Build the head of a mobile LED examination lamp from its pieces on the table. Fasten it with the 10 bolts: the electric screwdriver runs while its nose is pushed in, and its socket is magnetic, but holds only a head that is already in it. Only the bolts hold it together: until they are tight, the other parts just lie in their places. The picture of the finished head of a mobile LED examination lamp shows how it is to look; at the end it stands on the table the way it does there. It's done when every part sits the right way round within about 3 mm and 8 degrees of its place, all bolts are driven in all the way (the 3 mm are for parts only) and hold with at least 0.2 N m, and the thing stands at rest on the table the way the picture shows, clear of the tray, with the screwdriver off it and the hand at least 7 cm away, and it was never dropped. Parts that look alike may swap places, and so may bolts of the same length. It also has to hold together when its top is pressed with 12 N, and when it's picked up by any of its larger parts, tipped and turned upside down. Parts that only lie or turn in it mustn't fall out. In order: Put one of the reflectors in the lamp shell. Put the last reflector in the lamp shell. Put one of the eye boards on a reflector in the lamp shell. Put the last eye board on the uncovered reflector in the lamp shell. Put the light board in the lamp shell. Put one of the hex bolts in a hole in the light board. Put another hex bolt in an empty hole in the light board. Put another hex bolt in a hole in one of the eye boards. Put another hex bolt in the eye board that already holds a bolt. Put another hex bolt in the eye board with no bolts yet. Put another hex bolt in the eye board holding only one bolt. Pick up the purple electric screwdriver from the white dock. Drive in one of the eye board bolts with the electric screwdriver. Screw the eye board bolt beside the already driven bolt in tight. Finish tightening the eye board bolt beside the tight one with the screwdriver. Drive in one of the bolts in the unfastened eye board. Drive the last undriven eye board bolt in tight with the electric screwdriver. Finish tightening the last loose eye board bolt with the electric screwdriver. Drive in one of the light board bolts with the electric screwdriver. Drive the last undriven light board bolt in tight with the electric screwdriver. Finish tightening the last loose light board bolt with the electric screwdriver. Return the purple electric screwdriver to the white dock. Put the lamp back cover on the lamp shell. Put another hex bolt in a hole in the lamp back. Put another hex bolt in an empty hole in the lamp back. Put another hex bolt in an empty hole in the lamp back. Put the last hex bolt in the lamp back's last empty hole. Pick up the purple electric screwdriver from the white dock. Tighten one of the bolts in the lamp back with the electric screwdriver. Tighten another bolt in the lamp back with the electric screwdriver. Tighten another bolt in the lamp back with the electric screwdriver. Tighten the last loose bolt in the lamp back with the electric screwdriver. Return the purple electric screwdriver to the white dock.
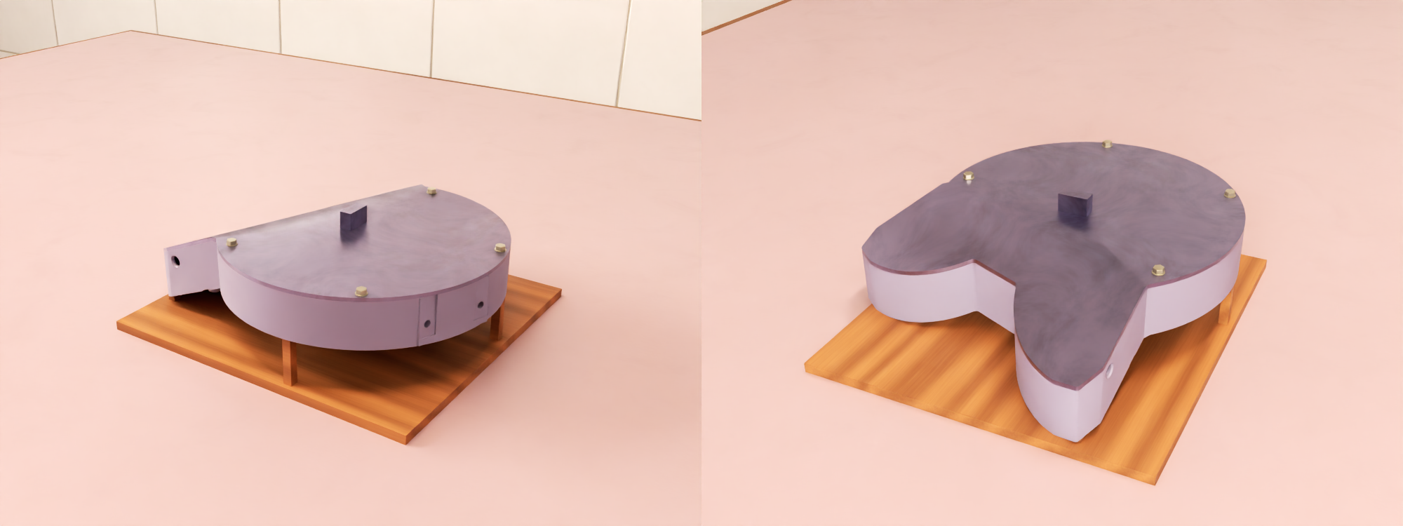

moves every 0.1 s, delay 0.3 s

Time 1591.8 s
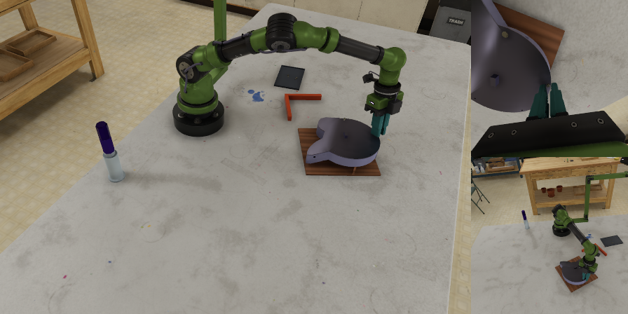C545 R612686464507599485588501548010e533609468

hold
hold
hold
hold
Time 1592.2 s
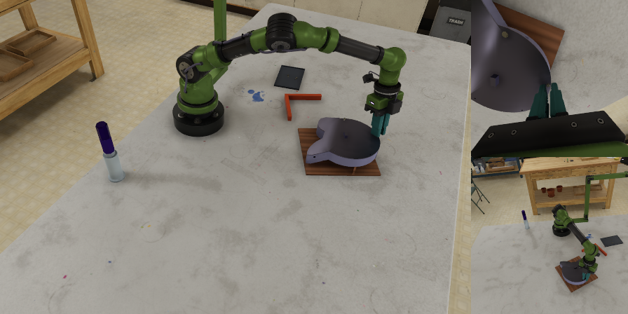C545 R612686464507599485588501548010e533609468

hold
hold
hold
hold
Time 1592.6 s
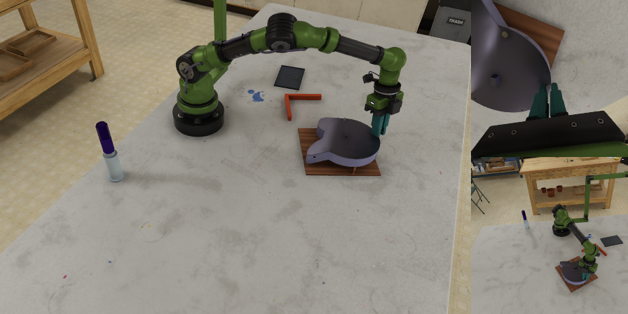C545 R612686464507599485588501548010e533609468

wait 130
R500498500
R500491500e498498498
R499481502500500500503
R497474508500501500500
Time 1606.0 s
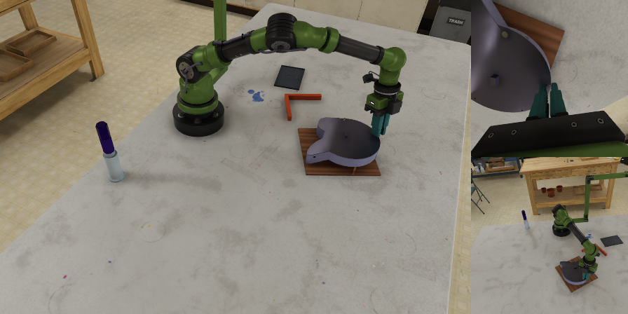C545 R612686464507599485588501548010e533609468

R493472517501502500500
R485479529501504501500
R478489540501506501500
R476496545501507501500
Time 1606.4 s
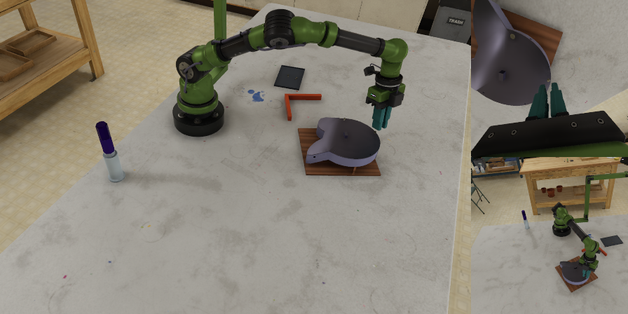C545 R611678466507599485588501547013e531606469

R476500546501507501500e491486511
R476502546500507501500
R476502547500507501500
R476502548500507501500
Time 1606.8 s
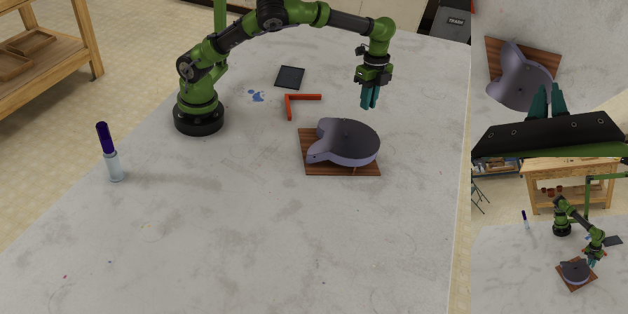C545 R603672482505599486592501540013e526597475

R475502548500507501500
R474503547500507501500e498494516
R474504546499507501500
R475503545499507500500
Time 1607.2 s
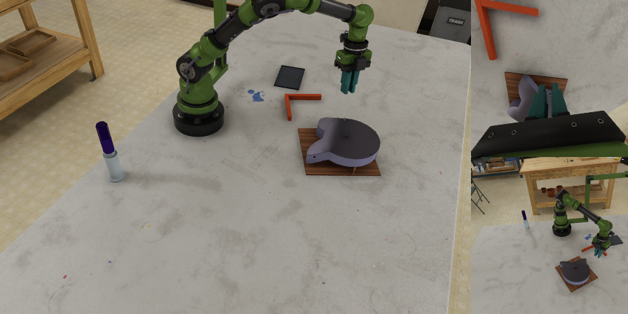C545 R594673500503599486595501531013e523592482

R476502546499507500500
R476502546499507500500
R475502546499507500500e504502521
R475502546498507500500
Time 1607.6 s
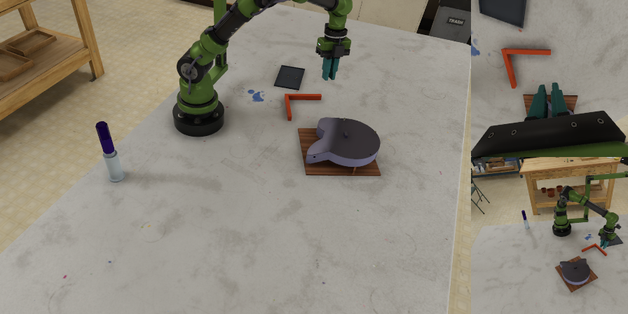C545 R581674523501599484598502519013e522589490

R475503547498507499500
R474504547498506499500
R475505544498506499500e506508526
R479511538498506499500
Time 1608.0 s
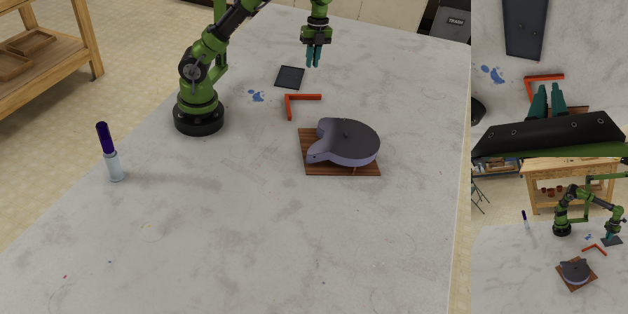C545 R571675544499598481600503508013e524589500

R484518531499505499500
R490524520500503499500
R495527510500501499500
R498524503
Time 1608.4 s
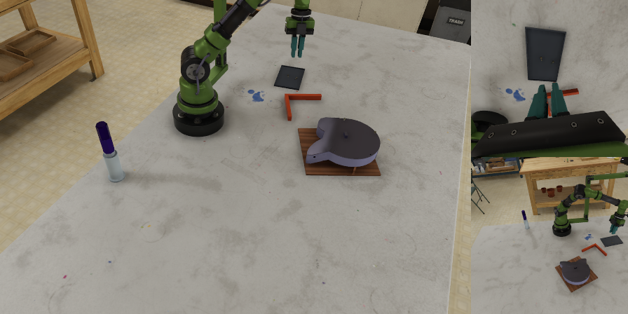C545 R561677561499598479600501500013e527593512

R500518501
R500510500
R500503500
hold
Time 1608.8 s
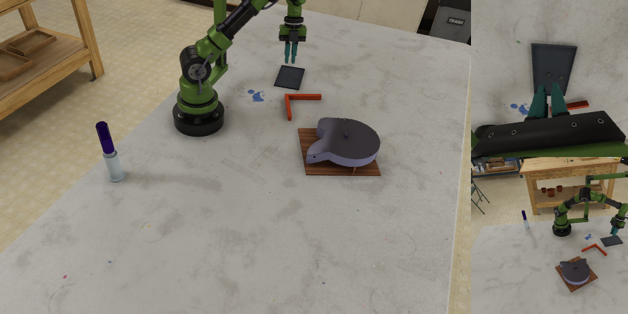C545 R557688569499597477600500496013e530598518

hold
hold
hold
hold
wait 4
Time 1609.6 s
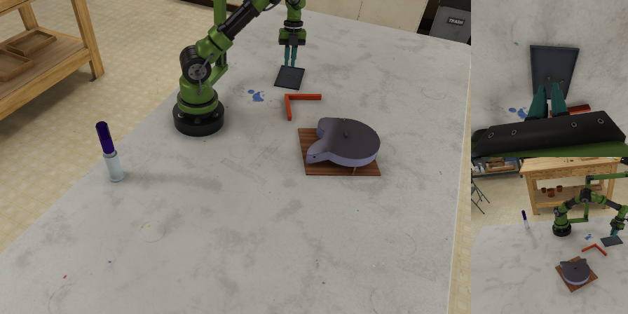C545 R557692569499597478600500496013e531599519

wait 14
R500501500496500500500
R500503499490500500500
R500506499486500500500
R500507498484500501500
R500507498483500501500
R500509498483500500500e502523528
R500511497487500500500e506523518
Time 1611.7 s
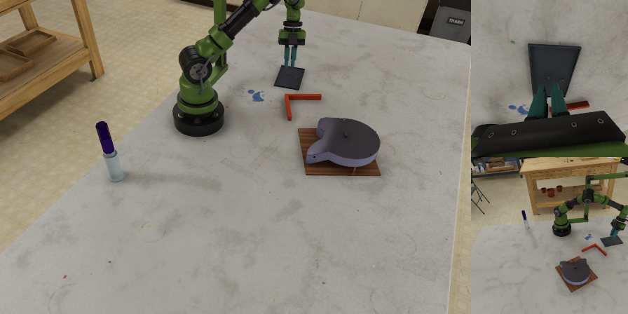C545 R558693569499594465600499496013e532602525

R500513496493500500500
R500512497
R500509497
R500505498
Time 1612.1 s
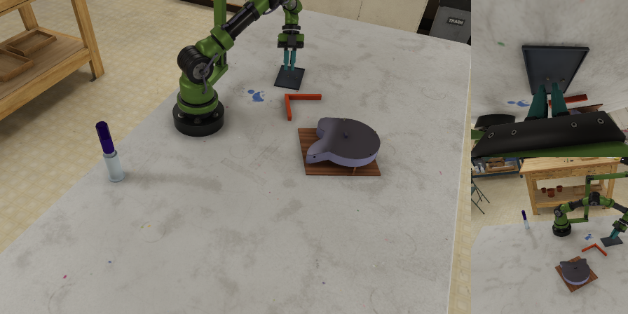C545 R557697568498583444600500496013e533611537

R500503499
R500502500
hold
R500501500
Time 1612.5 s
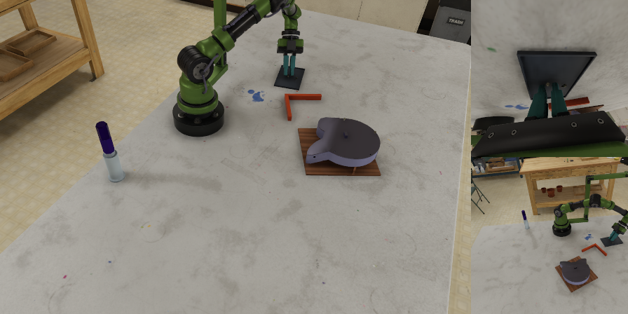C545 R557701566498582443600500496013e534614537

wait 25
R500500500
hold
R500500500500500500494
hold
hold
hold
R500500500500500500497
hold
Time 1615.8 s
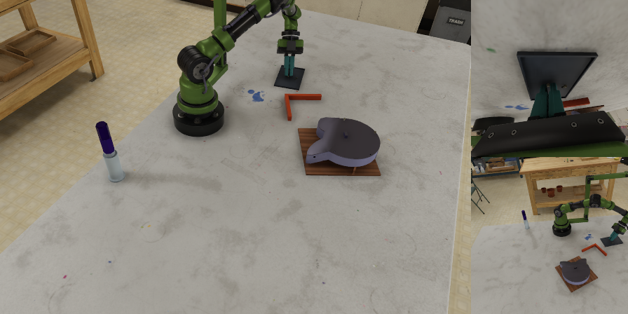C545 R557701566498582443600500496006e534614537

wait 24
R500498500
R500490500
R500481499501500500500e498490492
R499474496504500501500
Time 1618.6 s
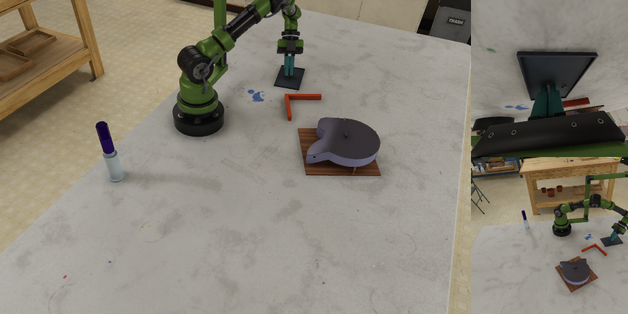C545 R557701566498582443600500496006e534614537

R499472492507501502500
R499477487512501503500
R499484482515501503500
R499491479517501503500
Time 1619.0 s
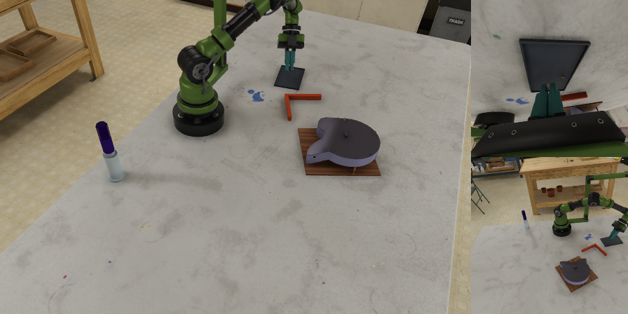C545 R557694565498584445600500496006e533609533

R499496478518501503500
R498498476517501501500
R497498473517500500500e485483451
R497496466516500499500
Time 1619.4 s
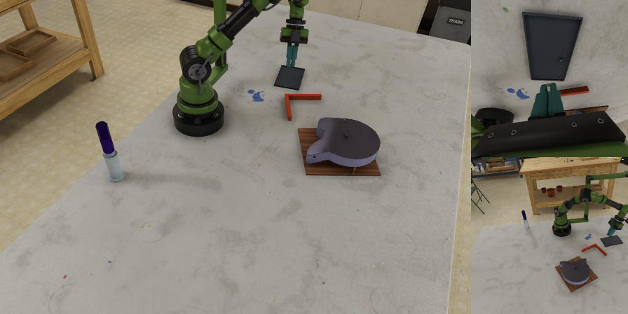C545 R557686558494593464600505496006e531597516

R498495459515500499500
R498495454513500499500e468486454
R498495452511500500500
R500496453512500501500
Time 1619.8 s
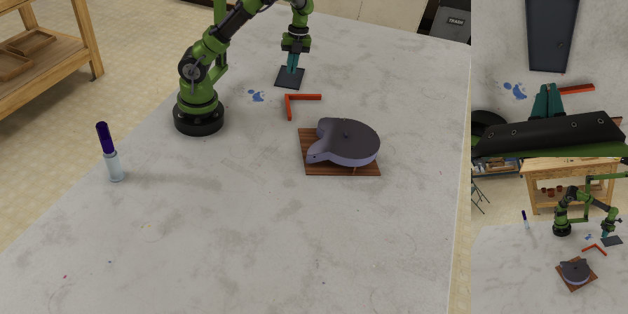C545 R555685546494599490600506497006e523589494

R501497456514500502500e476506454
R502498463516501502500
R502498470517501501500
R500499475517500500500
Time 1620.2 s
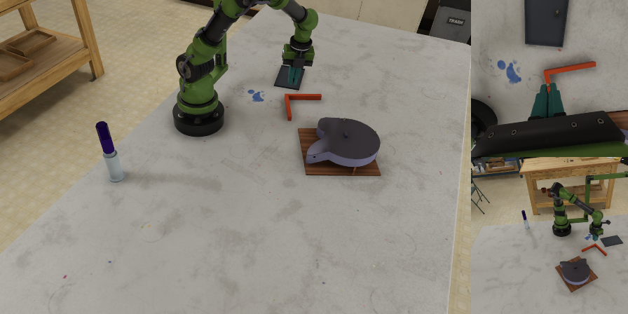C545 R555683525495599509600506499006e509585475

R498500478517500499500
R496501481517501499500
R496503483517501498500e479531463
R496509484516501497500
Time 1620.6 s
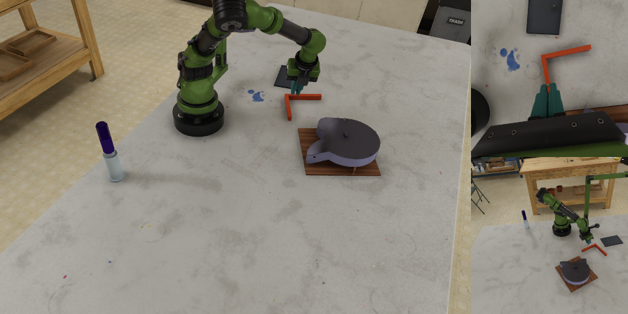C545 R555682512494594534600507500006e500592456

R496516485515501497500
R497522489510501498500
R499525494505501499500
R500523497
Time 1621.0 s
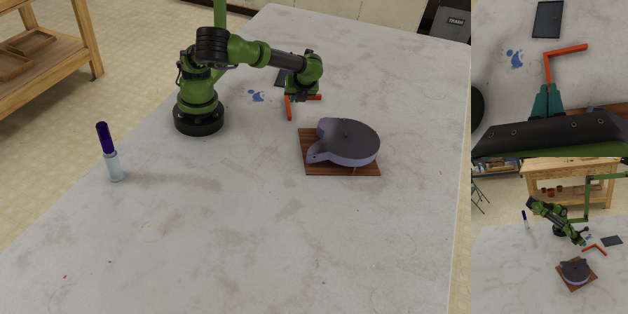C545 R553684504498582557600503500006e491605439

R500517499e504513494
R500509500500500500500
hold
hold
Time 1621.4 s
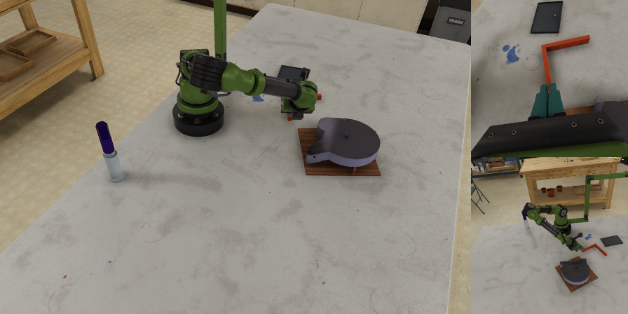C545 R552694501500575566600501499006e490615433

hold
hold
hold
hold
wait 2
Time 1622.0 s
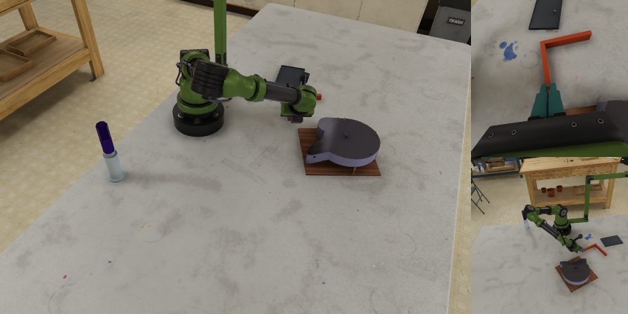C545 R552696501500575566600501499006e490618432

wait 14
R500502500
R500506500
R500508500
R500506499
R500504499
R500503500
R500503500
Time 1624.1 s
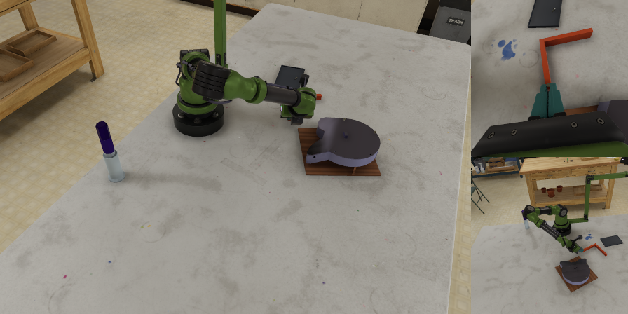C545 R552698501500575566600501499006e491619431

hold
hold
hold
hold
